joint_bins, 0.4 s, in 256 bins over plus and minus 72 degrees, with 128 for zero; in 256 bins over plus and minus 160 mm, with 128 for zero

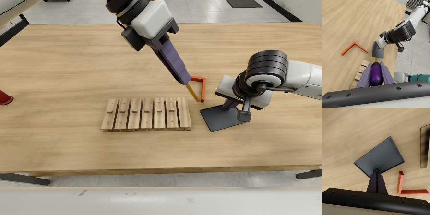R joints 75 55 -81 127 -121 96 -82, 439 -254 19, 33 -18 -93, 48 88 0, 2. L joints 94 27 -72 105 105 -76 22, 404 -50 205, 0 -55 -84, -85 -44 29, 31. Torso joints 232. Base. Camera 142 0 431, 58 0 -82, 0 -100 0

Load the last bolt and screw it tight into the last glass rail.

129 131 136 123 145 128 137 0 128 128 128 128 128 128 128 0 128 128 128 128
